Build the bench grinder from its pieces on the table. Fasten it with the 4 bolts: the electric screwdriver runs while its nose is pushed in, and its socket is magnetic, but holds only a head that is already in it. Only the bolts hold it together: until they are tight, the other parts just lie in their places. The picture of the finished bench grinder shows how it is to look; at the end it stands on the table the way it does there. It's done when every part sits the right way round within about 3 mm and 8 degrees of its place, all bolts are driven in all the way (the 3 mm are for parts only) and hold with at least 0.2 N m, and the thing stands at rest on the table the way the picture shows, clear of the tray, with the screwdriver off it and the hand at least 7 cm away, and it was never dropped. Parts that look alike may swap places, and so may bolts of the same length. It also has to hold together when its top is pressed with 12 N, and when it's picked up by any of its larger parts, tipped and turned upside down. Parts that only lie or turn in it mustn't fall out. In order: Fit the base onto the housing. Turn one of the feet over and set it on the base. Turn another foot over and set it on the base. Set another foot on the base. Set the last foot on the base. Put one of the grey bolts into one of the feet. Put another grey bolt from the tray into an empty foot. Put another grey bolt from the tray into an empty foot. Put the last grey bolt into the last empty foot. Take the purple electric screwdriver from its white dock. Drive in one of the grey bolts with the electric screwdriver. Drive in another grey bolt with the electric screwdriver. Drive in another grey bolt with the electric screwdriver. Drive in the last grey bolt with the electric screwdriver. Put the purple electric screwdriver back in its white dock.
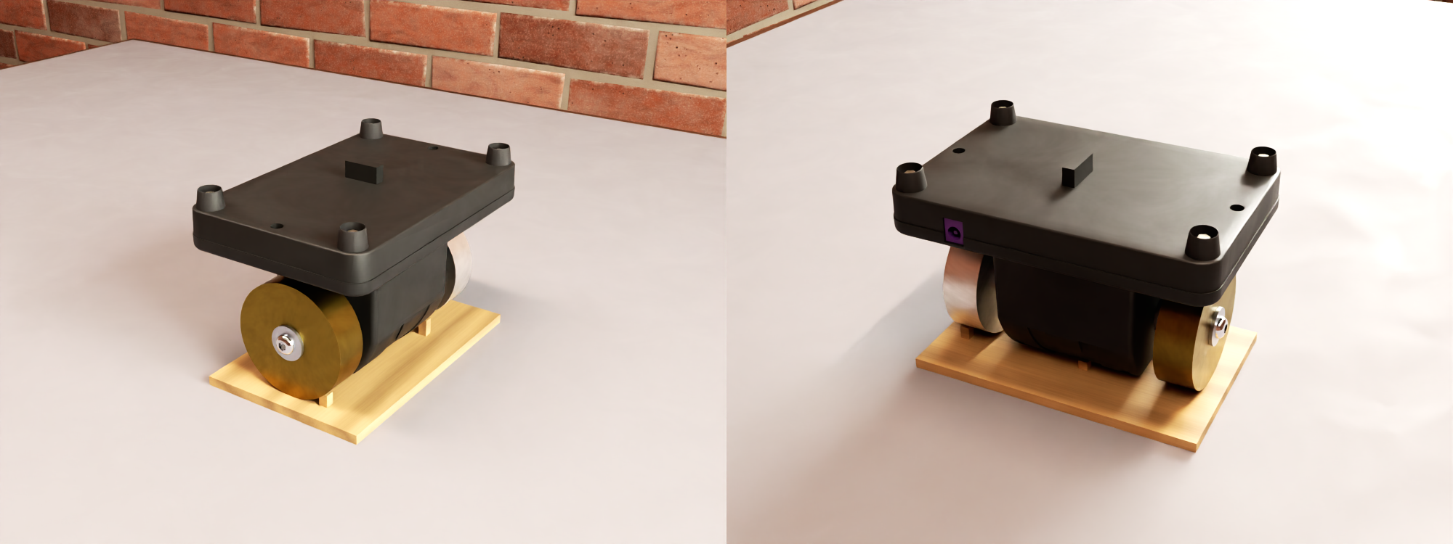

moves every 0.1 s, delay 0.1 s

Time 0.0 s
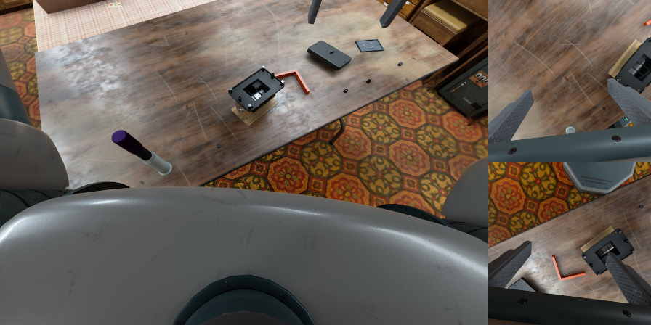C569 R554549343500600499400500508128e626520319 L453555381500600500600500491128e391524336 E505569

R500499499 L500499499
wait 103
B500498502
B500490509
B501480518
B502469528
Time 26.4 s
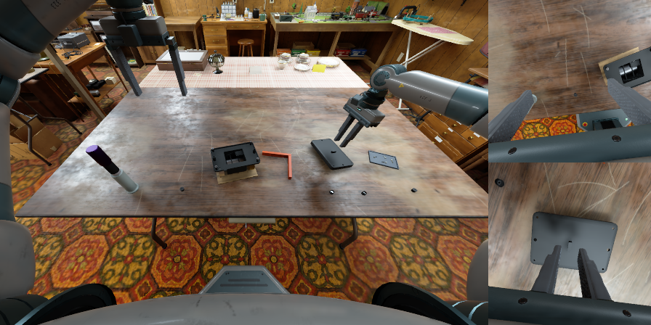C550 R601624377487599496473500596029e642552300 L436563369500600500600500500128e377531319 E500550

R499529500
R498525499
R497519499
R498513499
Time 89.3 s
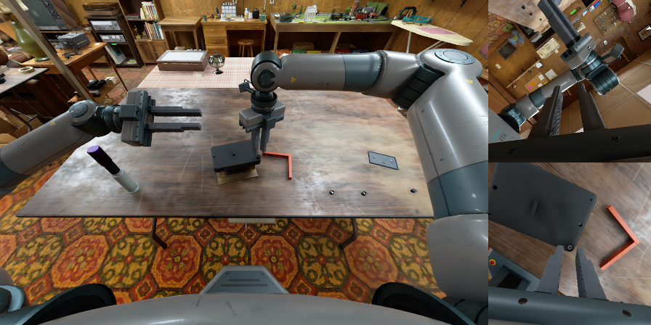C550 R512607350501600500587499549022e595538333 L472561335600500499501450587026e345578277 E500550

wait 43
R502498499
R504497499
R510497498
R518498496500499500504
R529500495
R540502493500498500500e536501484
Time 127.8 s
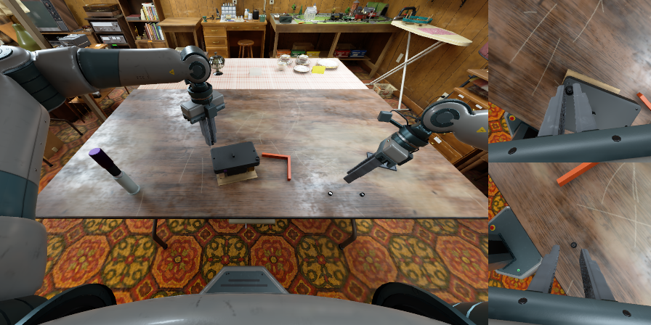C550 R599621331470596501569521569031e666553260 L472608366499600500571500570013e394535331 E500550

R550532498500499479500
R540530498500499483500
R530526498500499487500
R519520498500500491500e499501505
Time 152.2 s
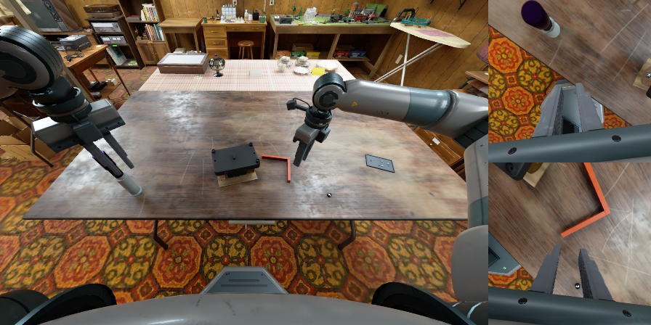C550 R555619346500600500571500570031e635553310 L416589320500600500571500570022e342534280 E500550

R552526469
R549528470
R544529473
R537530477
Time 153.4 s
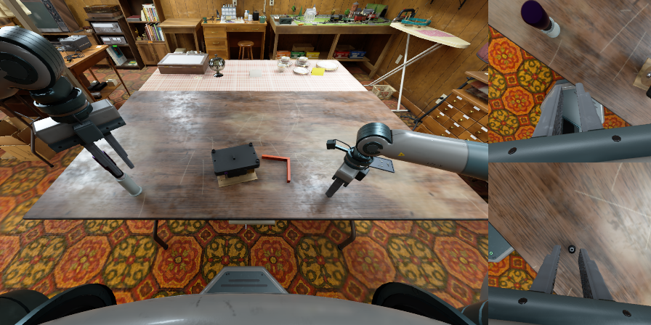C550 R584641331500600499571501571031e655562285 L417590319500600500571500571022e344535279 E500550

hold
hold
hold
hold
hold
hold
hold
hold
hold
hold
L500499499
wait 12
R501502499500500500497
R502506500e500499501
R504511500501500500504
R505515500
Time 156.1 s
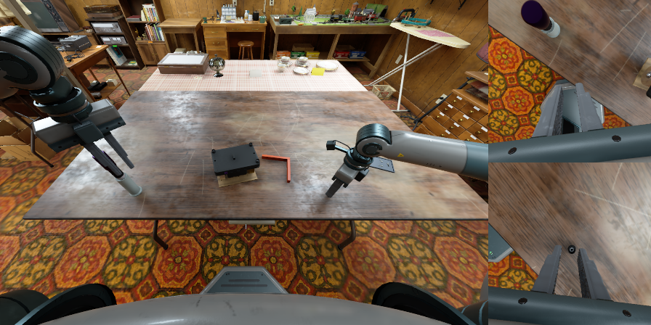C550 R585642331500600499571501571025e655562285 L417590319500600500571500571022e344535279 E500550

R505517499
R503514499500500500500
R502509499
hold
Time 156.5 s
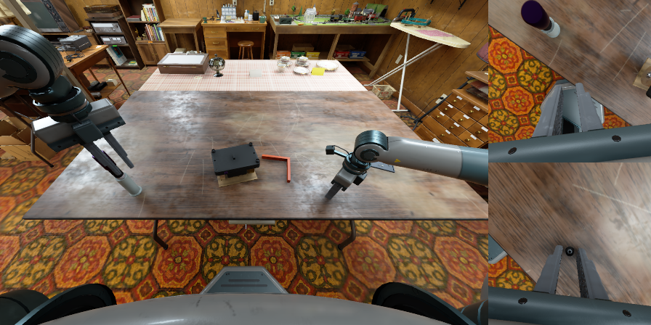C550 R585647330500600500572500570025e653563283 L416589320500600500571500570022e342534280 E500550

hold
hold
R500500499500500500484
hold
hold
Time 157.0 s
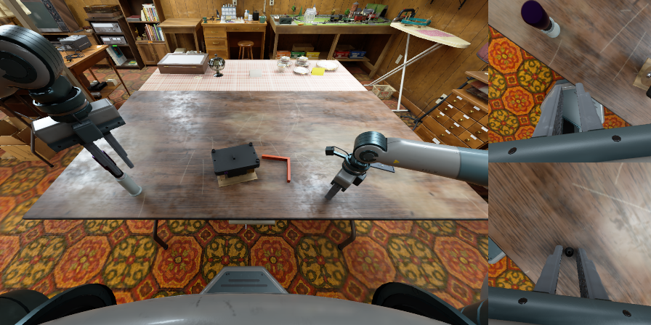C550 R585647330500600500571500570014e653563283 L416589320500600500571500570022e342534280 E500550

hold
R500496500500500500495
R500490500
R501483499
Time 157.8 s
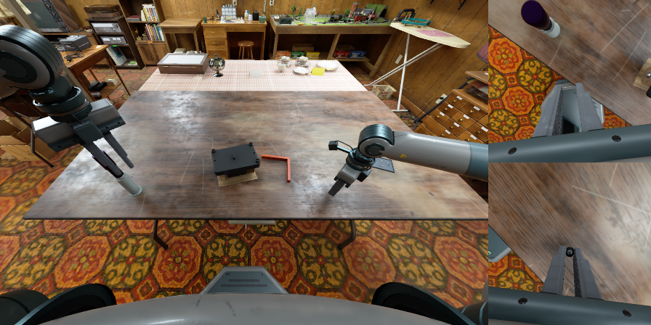C550 R585641331500600500572500570014e654561282 L416589320500600500571500570022e342534280 E500550

hold
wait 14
R498497499
R494493500500501500500
R487489500500502500500
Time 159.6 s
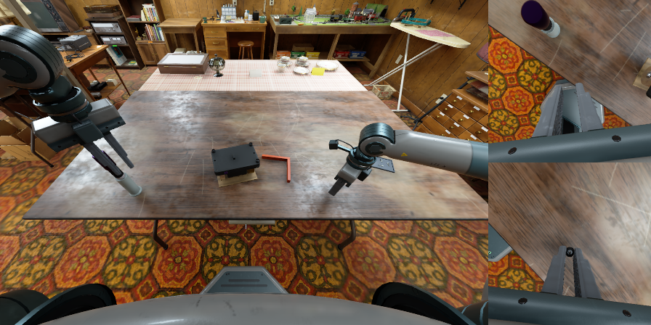C550 R585640330500600499572501570014e654561282 L416589320500600500571500570022e342534280 E500550

R478484501500503500500
R468479502500504500500
R459475503500506500500e478493538
R451474504500507500500
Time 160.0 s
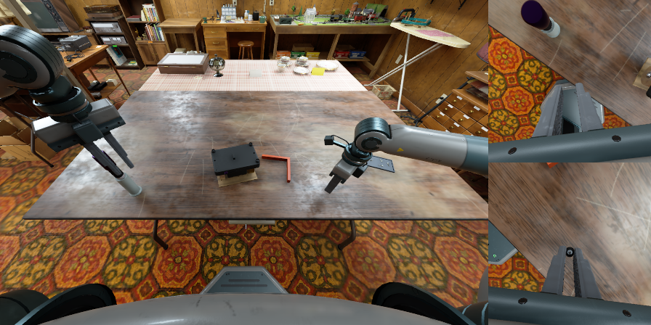C550 R577634331500600500574500567014e649560291 L416589320499600500571500570022e342535280 E500550

R447474503500508500500
R444474503500508500500
R442475503500508500500
R440476505500508500500
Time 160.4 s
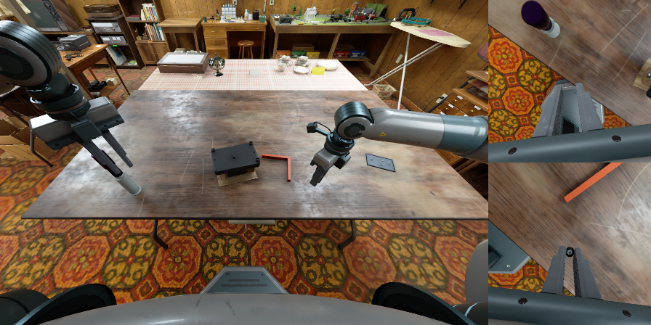C550 R561626332500600500580500561014e641556303 L416588320499600500571500570022e342534280 E500550

R439478506500508500500e448489548
R439480506500508500500
R440481506500508501500
R440483505500508501500
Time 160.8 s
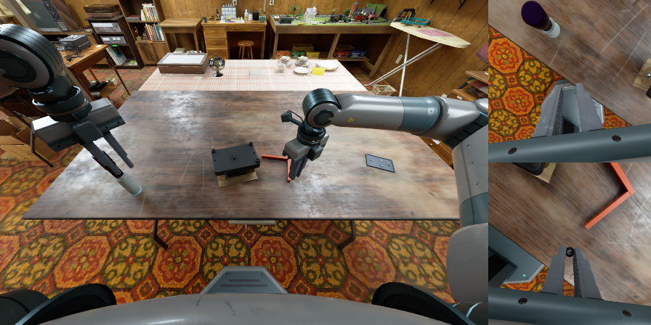C550 R537618335501600499586499551014e618553324 L416589320500600500571500570022e342534280 E500550

R440484505501508501500
R438484505501508500500e439488530
R438485506501508500500 Le501502501
R438487506500508500500e438489523
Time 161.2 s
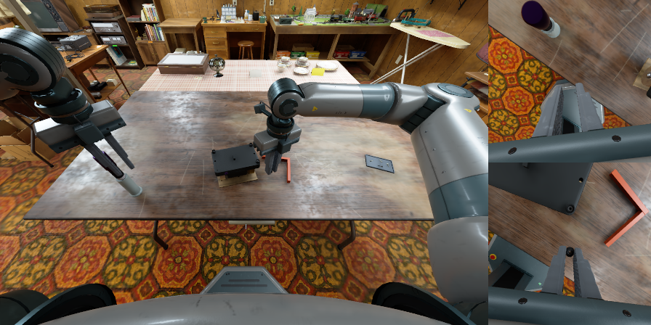C550 R518614338501600499590499544014e599550336 L417590319499600500571501571022e344534279 E500550

R439491506500508501500
R439492506501508501500
R440495504501508501500
R442498503501507501500
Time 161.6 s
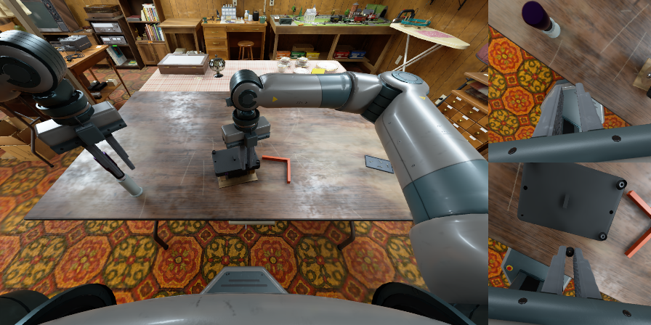C550 R496612340501600499594499535014e578549342 L417591319500600500571500571022e344536279 E500550

R447499503501506501500
R457501504501505501500
R468502503501504501500
R481504502
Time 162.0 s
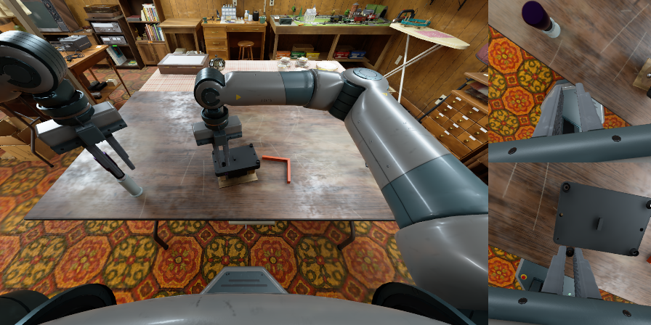C550 R478612342501600500596499528014e562549343 L417592319500600500571500571022e344536279 E500550

R490504500500502501500
hold
hold
hold
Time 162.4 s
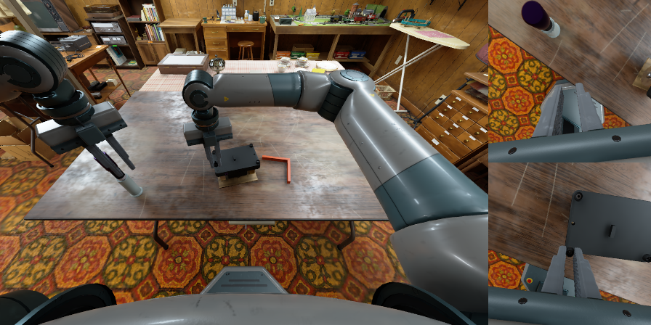C550 R475613342500600500597500525014e559550343 L417591319500600500571500571022e344536279 E500550

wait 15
R501502499
R502506499
R502512498
R502516498
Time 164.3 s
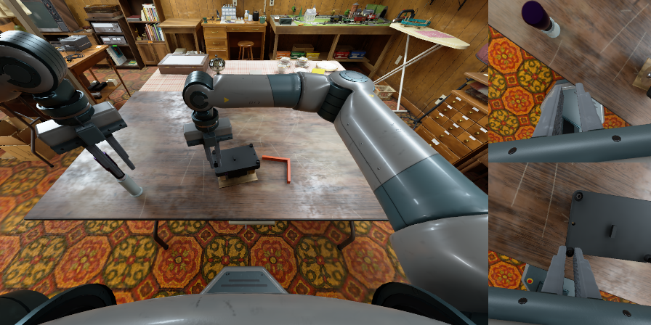C550 R475615342500600500597500525014e560551343 L417592319500600500571500571022e344536279 E500550

R502517497
R502513498
hold
R502503499
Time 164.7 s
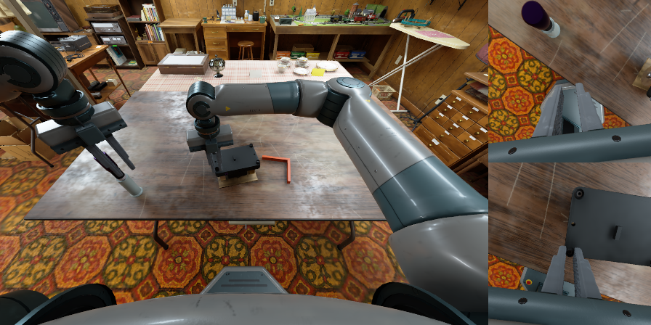C550 R475620341500600500597500525014e560554343 L417591319500600500571500571022e344536279 E500550

R501500499500500500515
R501500499500500500508
hold
hold
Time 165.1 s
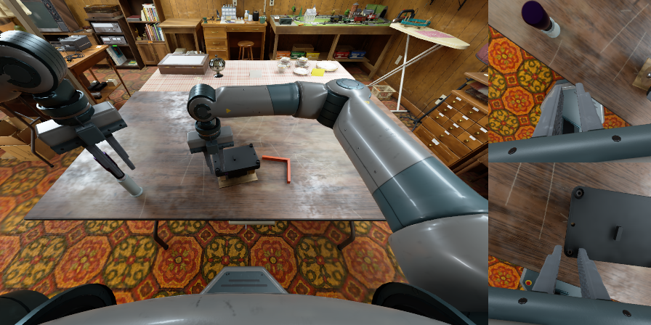C550 R475621342500600500597500525022e560555343 L417591319500600500571500571022e344536279 E500550

R501496499
R501490498
R501483499
R502480499
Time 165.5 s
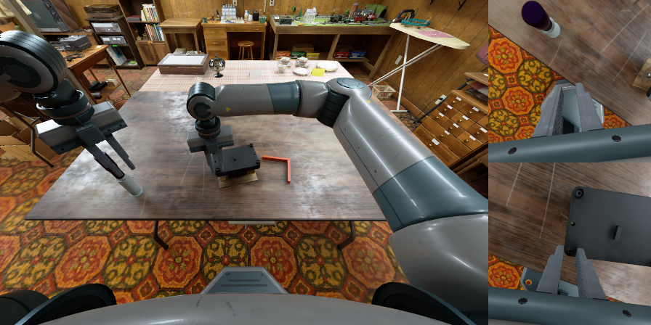C550 R475618341500600500597500525022e560553343 L417591319500600500571500571022e344536279 E500550

R502482500
R501488499
hold
hold
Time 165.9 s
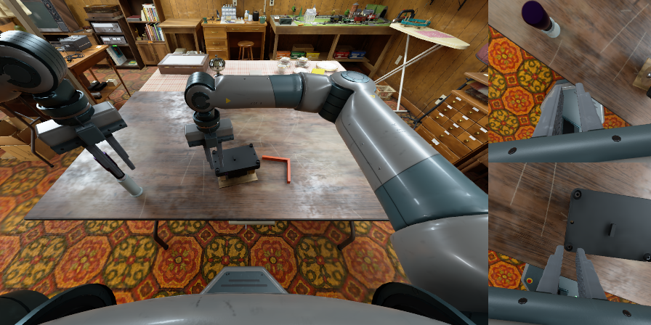C550 R475614342500600500597500525022e560551343 L417591319500600500571500571022e344536279 E500550

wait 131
R502499499
R504498500
R507497501
R515495502
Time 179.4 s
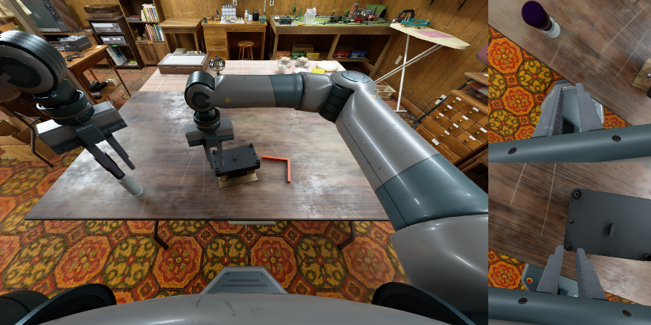C550 R476614342500600500597500525022e561550343 L417592319500600500571500571022e344536279 E500550

R524494503501501500504
R536495506501502500500
R547496508500502500497
R555497509500502500500
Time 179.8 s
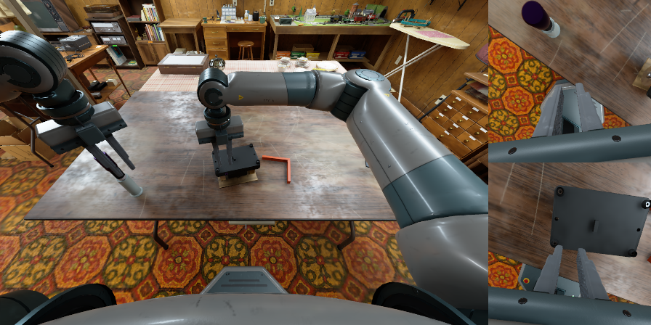C550 R487612344500600500597500524022e572550342 L417592319500600500571500571022e344536279 E500550

R560498510500503500500
R562498510
R562499510500503499500
R563499509500503499500
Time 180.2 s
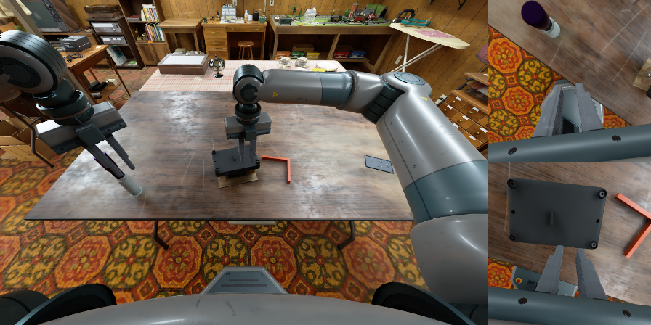C550 R507612348500600501598500521023e592550338 L417591319500600500571500571022e344536279 E500550

R563500509500503499505
R563501510500503500500
R564502510500503500500
R564503510500503500497
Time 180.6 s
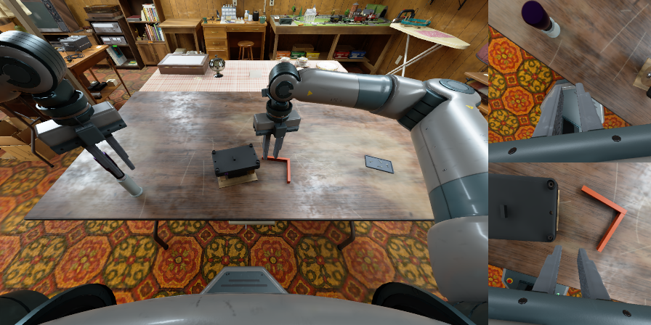C550 R529612352500600501599500517028e611551330 L417591319500600500571500571022e344536279 E500550

R564504510e548501470
R563505510500503499500
R563506511501503499500
R563506512501503499500
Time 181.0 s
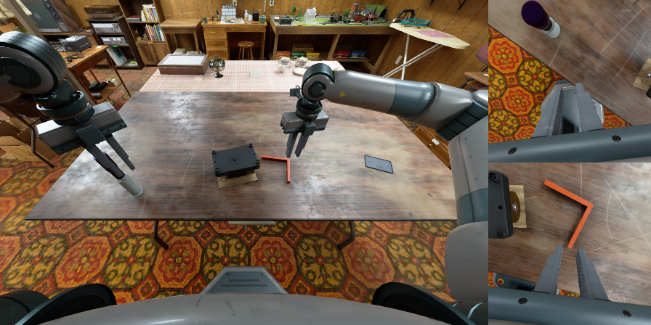C550 R550614356500600501599500514025e627552319 L417592319500600500571500571022e344536279 E500550

R563506512501503500500
R562506510500503500504
R561507508500503500500
R562507508500503499497
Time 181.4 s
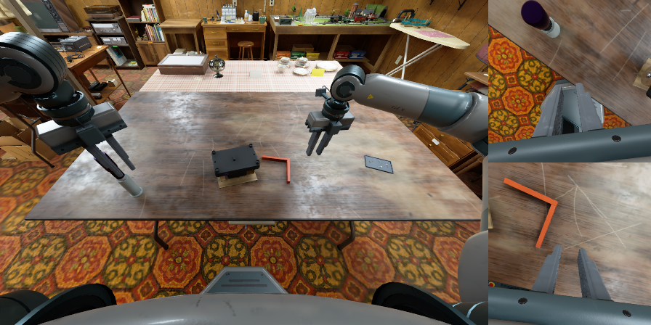C550 R572617360500600501599500511029e640554308 L417592319500600500571500571022e343536279 E500550

R562506509501503499500e524500470
R562506510501503499500 Le501501501
R562507511501503500500e519500474
R562508511
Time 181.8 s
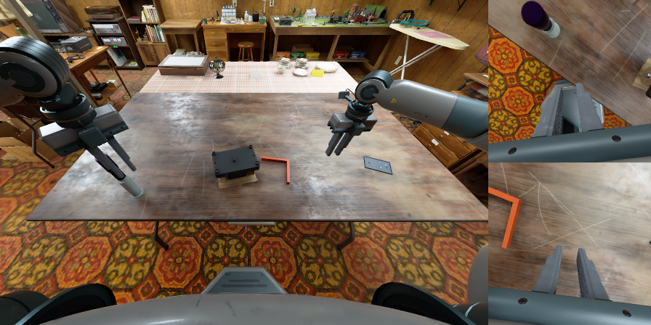C551 R592626360500600501600500506026e647561293 L416598316500600500571500570022e342542277 E500550

R561506512501503500500
R561508511500503499505
R561510510501503499500
R562512509501503499500
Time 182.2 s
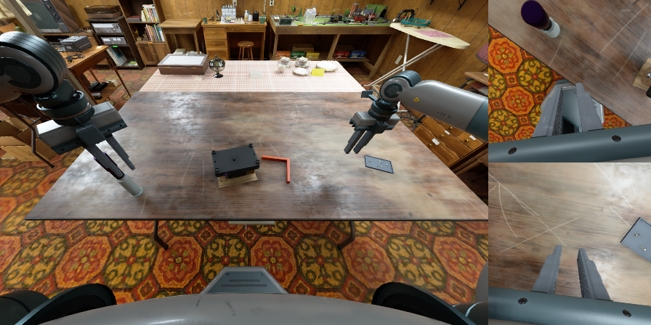C550 R614623368500600501600500504031e652555291 L417592319500600500571500571022e343536279 E500550

R562513508501503499500
R561514509501503500500
R560514510501503500500
R560514510501503499500e499502501
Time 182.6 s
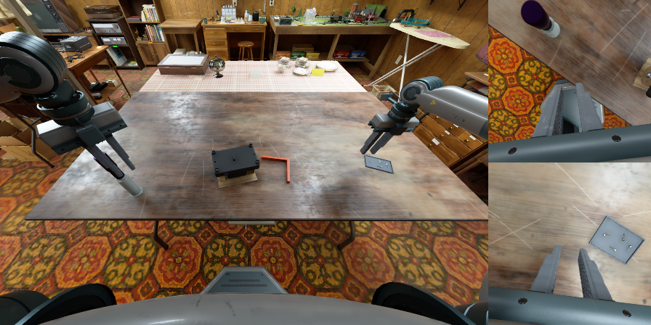C550 R635628372499600502600501500031e654557287 L417592319500600500571500571022e343536279 E500550

R559515510501503499503 Le501500501
R559516511e494504510
R556518511501502499496 Le501503501
R549518510501502499500e490505517
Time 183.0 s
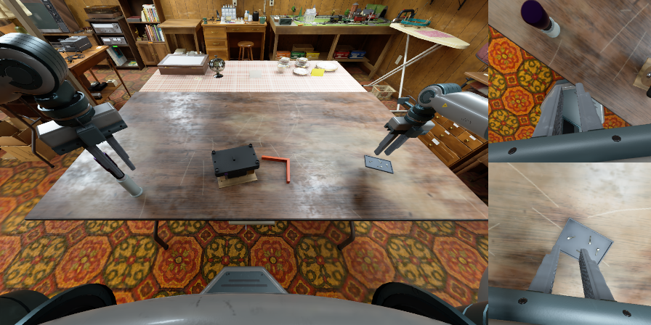C550 R656633376499600502600501497030e653559289 L417592319499600500571500571022e343535279 E500550

R539520507
R528518505501502499500
R518516503
R509512502
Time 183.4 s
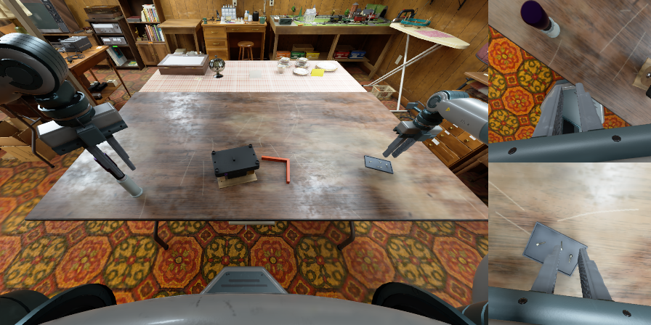C550 R668641378500600503600501495030e650562293 L417592319499600500571500571022e343536279 E500550

R504508501
hold
hold
hold
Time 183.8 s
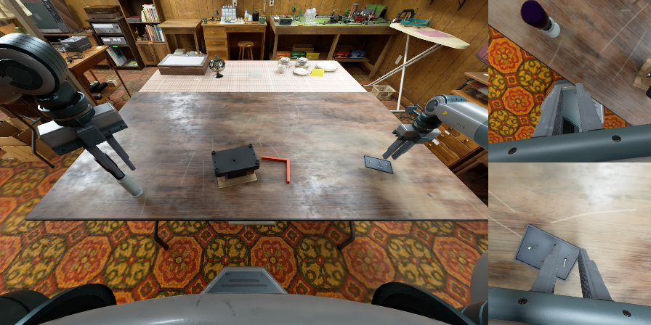C550 R669643378500600503600500495030e649563294 L417592319499600500571500571022e343536279 E500550

hold
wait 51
R499500498500500500496
R498502497500501500500
R498506495500502500489
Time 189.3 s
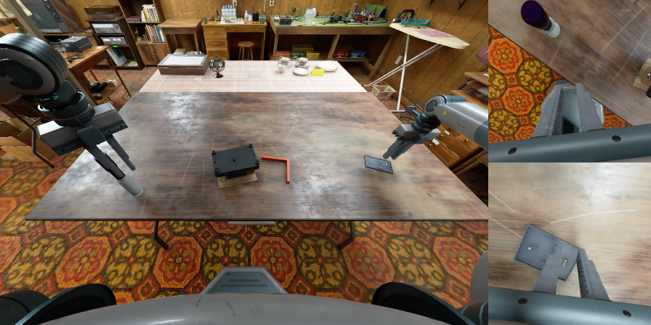C550 R669643378500600503600500495026e649563294 L417592319499600500571500571022e343536279 E500550

R498510493500504500500
R498512492500504500495
R497511492500504500500
R498507494
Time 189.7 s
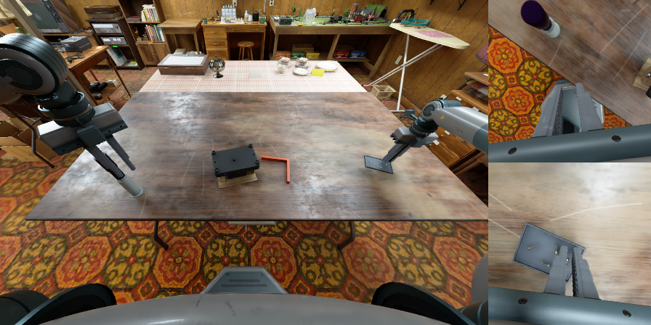C550 R668647376500600503600500491009e650564292 L417592319499600500571500571022e343536279 E500550

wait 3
R499499499
hold
hold
R499499499
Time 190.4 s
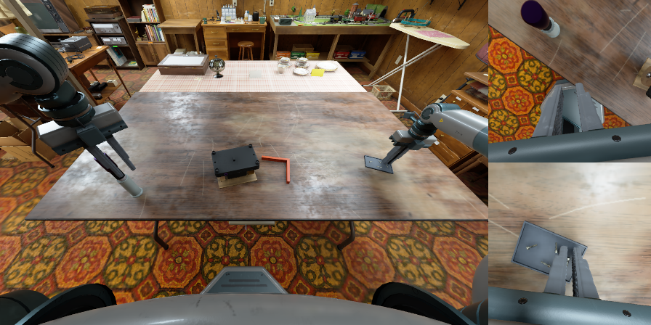C550 R668649376500600503599500489009e651565291 L417592319499600500571500571022e343536279 E500550

R499500499
R499501498
R499501498
R499501498
R499501498
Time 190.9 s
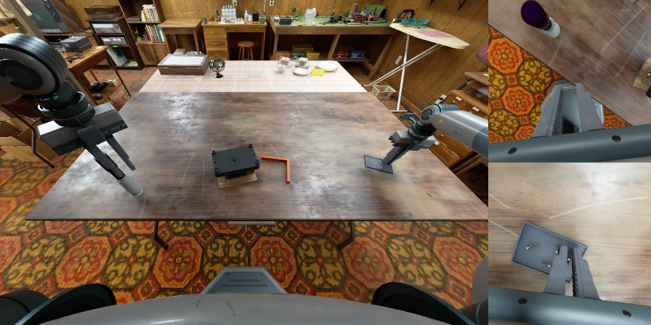C550 R668650375500600503599500489009e651565291 L417592319499600500571500571022e343536279 E500550

R500502498
R500502498
R499501498
R499502498
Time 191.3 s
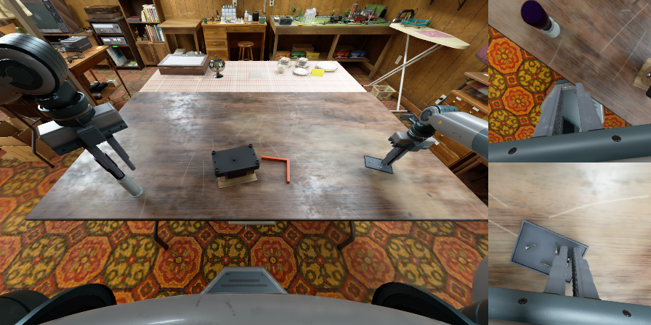C550 R668650375500600503599500489009e651566291 L417592319500600500571500571022e343536279 E500550

R499499499
hold
hold
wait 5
R499500499500500500491
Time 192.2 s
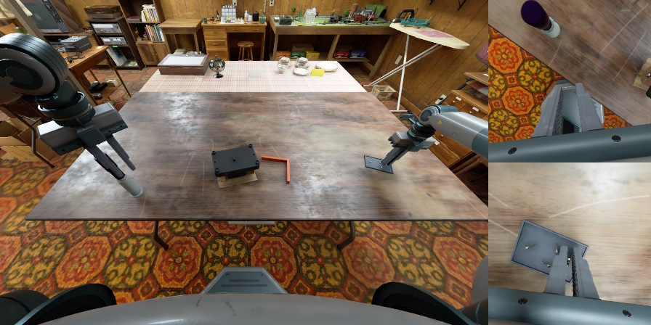C550 R668650375500600503599500489009e651566291 L417592319499600500571500571022e343536279 E500550

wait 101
R500499499
R500497499
R499493499
R497488499500499500500
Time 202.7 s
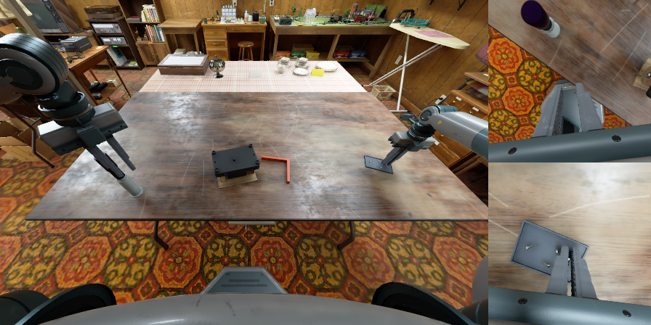C550 R668650375500600503599500489006e651565291 L417592319499600500571500571022e343536279 E500550

R491484499500498501500
R482481499500495502500
R470480500500491504500
R459480501500487506500
